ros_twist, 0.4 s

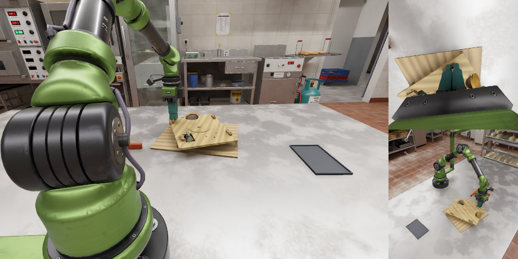R 500 -59 58, 0 0 -100, 98 -19 0, 6. Camera -174 -122 314, 90 -2 -43, -3 -100 -1

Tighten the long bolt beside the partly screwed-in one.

twist: {linear: {x: 0.002, y: 0.000, z: 0.000}, angular: {x: 0.00, y: -0.01, z: 0.06}}
gripper: {position: 0.011}
